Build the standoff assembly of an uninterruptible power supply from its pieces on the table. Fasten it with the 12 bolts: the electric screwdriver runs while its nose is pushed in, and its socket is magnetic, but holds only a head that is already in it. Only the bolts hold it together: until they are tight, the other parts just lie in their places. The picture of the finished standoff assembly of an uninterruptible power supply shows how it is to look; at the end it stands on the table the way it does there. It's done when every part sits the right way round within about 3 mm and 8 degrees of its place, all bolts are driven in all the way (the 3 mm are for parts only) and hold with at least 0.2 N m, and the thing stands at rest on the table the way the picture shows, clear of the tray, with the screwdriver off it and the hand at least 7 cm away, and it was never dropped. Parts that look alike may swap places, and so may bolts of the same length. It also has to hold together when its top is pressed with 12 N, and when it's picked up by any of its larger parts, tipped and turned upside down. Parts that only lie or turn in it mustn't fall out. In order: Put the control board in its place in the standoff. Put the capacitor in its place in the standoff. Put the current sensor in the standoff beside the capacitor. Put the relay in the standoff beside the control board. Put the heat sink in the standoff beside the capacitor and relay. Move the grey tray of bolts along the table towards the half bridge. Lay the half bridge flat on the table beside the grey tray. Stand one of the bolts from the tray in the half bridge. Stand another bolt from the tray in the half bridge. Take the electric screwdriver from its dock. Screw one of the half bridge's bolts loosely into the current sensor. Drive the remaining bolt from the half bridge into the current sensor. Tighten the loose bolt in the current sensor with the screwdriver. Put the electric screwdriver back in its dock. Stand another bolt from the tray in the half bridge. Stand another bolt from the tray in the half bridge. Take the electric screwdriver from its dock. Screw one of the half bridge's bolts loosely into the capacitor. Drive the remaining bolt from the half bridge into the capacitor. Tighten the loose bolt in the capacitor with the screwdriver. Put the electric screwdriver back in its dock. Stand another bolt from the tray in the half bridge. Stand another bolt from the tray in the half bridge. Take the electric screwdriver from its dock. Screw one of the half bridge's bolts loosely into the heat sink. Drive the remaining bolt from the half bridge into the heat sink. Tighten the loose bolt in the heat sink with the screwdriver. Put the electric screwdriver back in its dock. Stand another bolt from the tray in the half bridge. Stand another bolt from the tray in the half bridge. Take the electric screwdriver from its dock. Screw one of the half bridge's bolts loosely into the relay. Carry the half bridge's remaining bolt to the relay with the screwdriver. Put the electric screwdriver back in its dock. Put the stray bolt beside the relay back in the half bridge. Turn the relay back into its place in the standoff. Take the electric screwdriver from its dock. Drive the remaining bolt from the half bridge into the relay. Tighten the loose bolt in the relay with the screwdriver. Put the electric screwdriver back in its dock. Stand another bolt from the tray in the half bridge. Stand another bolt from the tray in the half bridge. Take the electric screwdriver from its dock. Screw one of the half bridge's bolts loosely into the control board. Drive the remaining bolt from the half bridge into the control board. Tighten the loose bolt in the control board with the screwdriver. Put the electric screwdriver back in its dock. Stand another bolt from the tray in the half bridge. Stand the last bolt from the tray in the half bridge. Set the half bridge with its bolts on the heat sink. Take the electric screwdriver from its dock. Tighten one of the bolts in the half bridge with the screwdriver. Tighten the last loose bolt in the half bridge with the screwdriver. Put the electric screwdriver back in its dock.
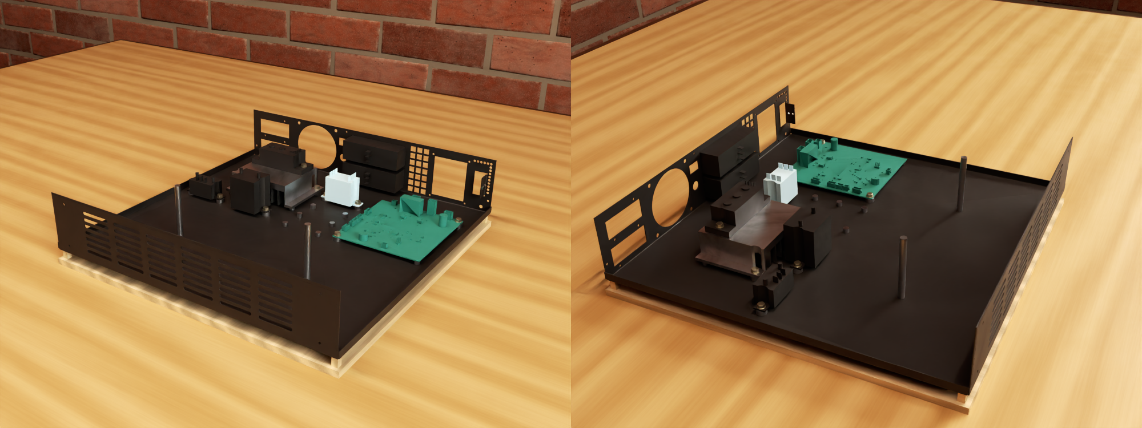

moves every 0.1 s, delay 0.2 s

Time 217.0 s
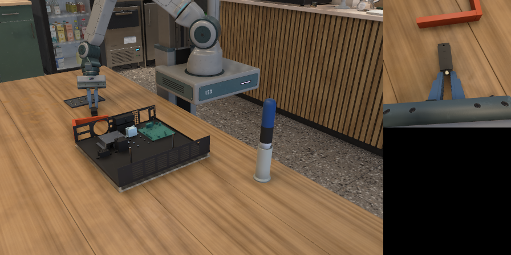C525 R403633573508588453404495474012e440505612

R496485508506502501500
R492486509512505503500
R489493511520508504500
R487499512525510504500
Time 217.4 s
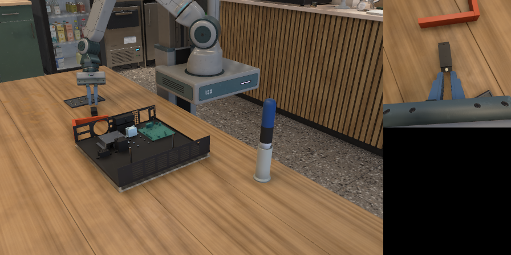C525 R402629575507589456403495475012e443501609

R485501512528512504500
R486500513529512503500
R487499513530512502500
R487498513530512500500
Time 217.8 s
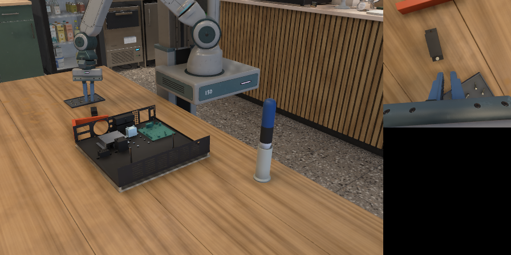C525 R397627580498599485401496487012e447496588

R487497513530512499500
R488497514530512498504
R489496513530513497500
R490495512530513496500
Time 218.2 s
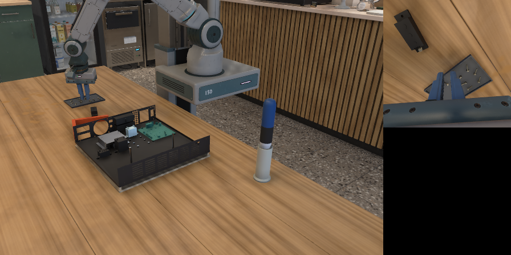C525 R393627584498598520400498501012e450504557

R490495512530513495497e495563461
R492497511528512494500
R494503509522509494500
R496508506515506495500
